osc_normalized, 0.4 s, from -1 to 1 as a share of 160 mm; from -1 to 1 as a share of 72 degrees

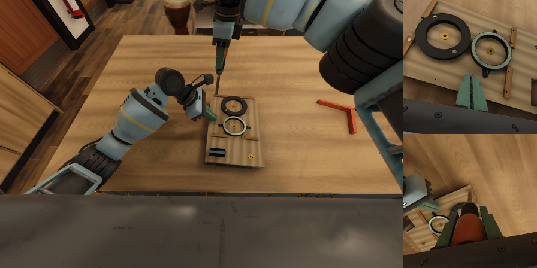R 656 -59 193, 0 1 -100, 97 -26 0, 37. L 531 -40 49, 0 -65 -76, -100 0 1, 2. Base. Camera 201 1 473, 51 1 -86, 1 -100 0

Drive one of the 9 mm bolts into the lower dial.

[-0.002, 0.001, 0.007, 0.000, 0.000, 0.000, 0.99, 0.000, 0.000, 0.000, 0.000, 0.000, 0.000, 1.00, 0.000, 0.000, 0.000]
